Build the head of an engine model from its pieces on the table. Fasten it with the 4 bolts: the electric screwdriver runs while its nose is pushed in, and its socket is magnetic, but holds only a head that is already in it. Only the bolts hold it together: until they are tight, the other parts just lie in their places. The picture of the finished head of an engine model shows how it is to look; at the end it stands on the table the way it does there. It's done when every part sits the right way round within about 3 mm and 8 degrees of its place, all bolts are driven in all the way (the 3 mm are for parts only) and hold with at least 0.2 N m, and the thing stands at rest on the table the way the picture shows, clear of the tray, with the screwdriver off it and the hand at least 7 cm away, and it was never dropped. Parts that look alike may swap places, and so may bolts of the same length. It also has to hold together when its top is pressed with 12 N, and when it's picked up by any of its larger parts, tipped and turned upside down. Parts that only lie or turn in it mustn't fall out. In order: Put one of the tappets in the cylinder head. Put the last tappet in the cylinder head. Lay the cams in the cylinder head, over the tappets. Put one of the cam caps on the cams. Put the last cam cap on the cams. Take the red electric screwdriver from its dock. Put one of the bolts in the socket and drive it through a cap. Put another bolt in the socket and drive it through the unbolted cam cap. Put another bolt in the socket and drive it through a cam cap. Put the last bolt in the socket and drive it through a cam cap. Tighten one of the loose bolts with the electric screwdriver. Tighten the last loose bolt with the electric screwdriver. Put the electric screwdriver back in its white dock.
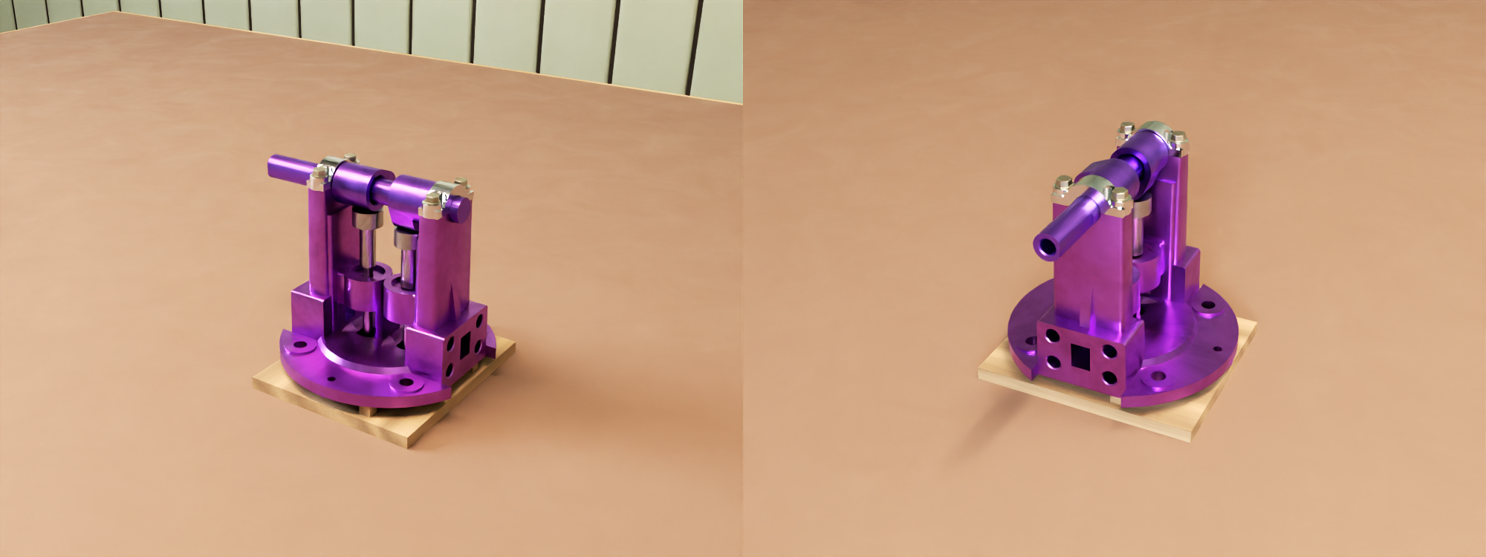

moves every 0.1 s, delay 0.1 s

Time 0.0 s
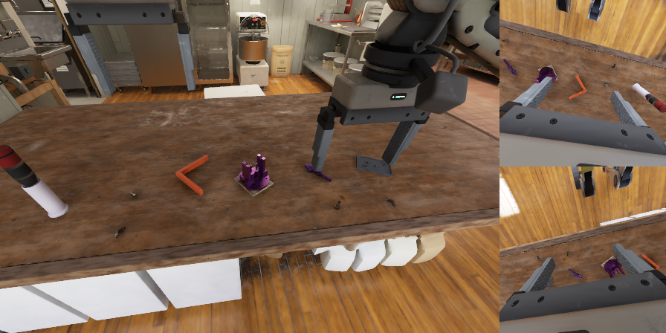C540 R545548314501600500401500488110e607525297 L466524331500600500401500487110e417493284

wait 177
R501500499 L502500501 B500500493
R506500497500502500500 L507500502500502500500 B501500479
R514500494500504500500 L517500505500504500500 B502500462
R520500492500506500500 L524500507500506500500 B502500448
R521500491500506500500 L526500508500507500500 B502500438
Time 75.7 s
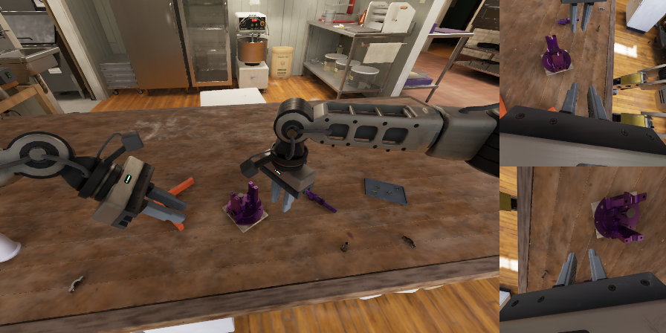C540 R522597325500600499438500579024e588538304 L469582309570571509512500401019e378533256

R551510479500501500500e545498468
R551509478500501499504 Le500497500
R550507478
R546507480499501500497
R537510484
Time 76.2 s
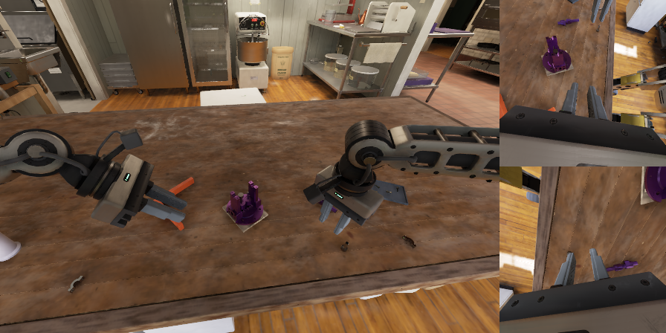C540 R549601313500600500439500579028e612536286 L469582309570571509512500401019e378531256

R526510490
R513512495
R504513498
R499509501
R498505502
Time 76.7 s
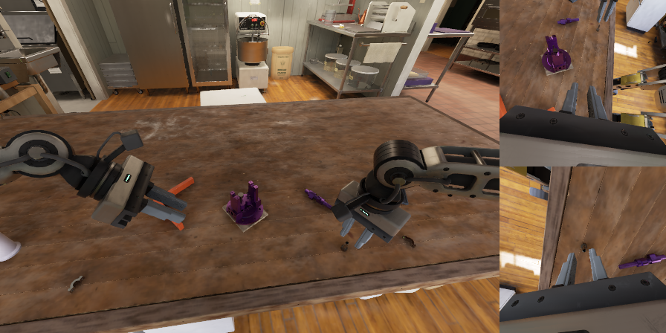C540 R558607310500600499440501580025e620537275 L469582310570571509512500401019e378532256

hold
R500501500
hold
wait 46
R500500500500500500495
R500507500
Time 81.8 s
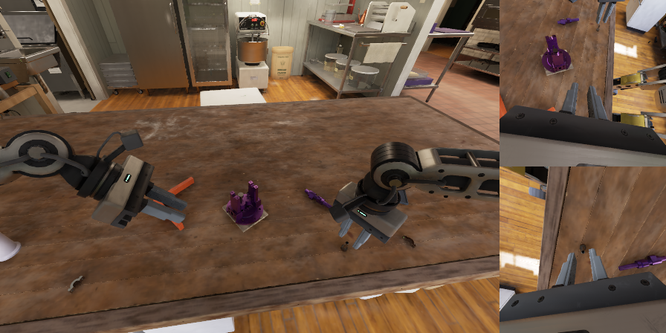C540 R558608310500600499440501580025e619538276 L469582309570571509512500401019e378532256

R499514499
R500516500
R501513500
R501509501
R500506501500500500503
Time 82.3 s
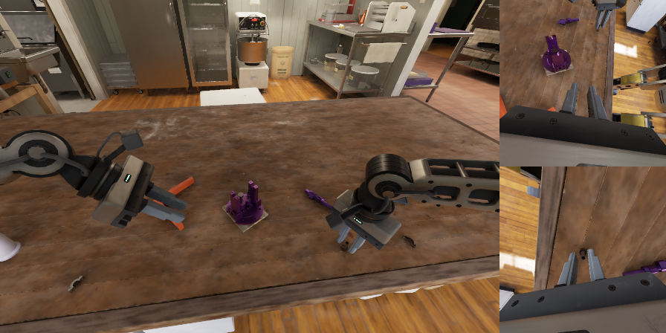C540 R558614310500600499440501580020e619540276 L469582309570571509512500401019e378532256

hold
R500501500501500500495
R500500500501500500477
hold
hold
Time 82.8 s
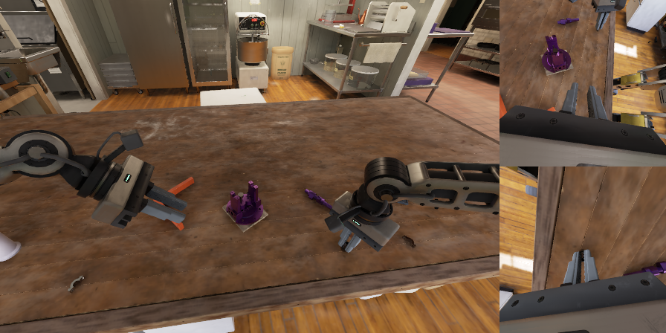C540 R558615310500600500440500580008e619540277 L469582309570571509512500401019e378532256

hold
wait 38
R500498500 L501500500500499499500
R500491500 L503501500498497495500
R497484500499500502500 L505502500495494490505
R487480502499500508500 L508503501491492484500
